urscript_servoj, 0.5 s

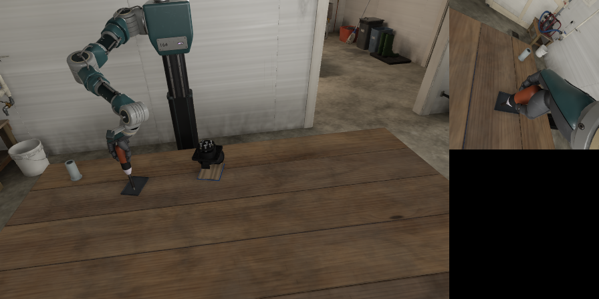R joints 72 26 -95 67 71 -108 164, 553 -201 181, -2 1 -100, -52 -85 0, 26, tips 15 24 124, 23 65 125, 6 65 126, -10 43 56, -22 42 51. Torso joints 833. Base. Camera 1442 115 761, -83 6 -56, 12 99 -6
servoj([1.2650, 0.4559, -1.6545, 1.1719, 1.2372, -1.8932, 2.8661])
rq_move(186)
set_thumb([0.015, 0.024, 0.124])
set_index([0.023, 0.065, 0.125])
set_middle([0.006, 0.065, 0.126])
set_ring([-0.010, 0.043, 0.056])
set_little([-0.022, 0.042, 0.051])
set_torso([0.833])
set_base([0.000, 0.000, 0.0000])

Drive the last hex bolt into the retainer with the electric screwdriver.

servoj([1.3514, 0.4894, -1.6682, 1.2654, 1.2992, -1.9508, 2.8889])
rq_move(226)
set_thumb([0.018, 0.056, 0.113])
set_index([0.021, 0.047, 0.119])
set_middle([0.006, 0.049, 0.119])
set_little([-0.021, 0.041, 0.051])
set_torso([0.835])
set_base([0.000, 0.000, 0.0002])
